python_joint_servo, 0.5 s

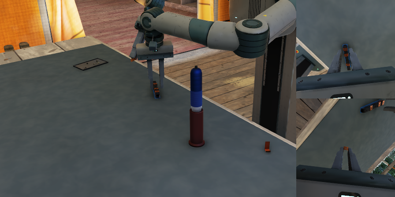R joints 85 58 -91 135 -131 70 -44, 585 -222 90, 59 18 -79, 60 55 58, 16. L joints 80 21 -78 89 -95 94 131, 632 46 52, -5 -10 -99, 90 -43 0, 26. Torso joints 580. Base. Camera 1254 1118 573, -43 -80 -42, -86 50 -6
right.servo_j([1.476, 1.019, -1.590, 2.360, -2.285, 1.227, -0.768])
right.gripper.move(0.016)
left.servo_j([1.395, 0.370, -1.363, 1.554, -1.659, 1.639, 2.286])
left.gripper.move(0.026)
torso.move(0.580)
base.move(0.000, 0.000, 0.000)

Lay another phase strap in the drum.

right.servo_j([1.330, 0.896, -1.413, 2.232, -2.067, 1.027, -0.155])
right.gripper.move(0.014)
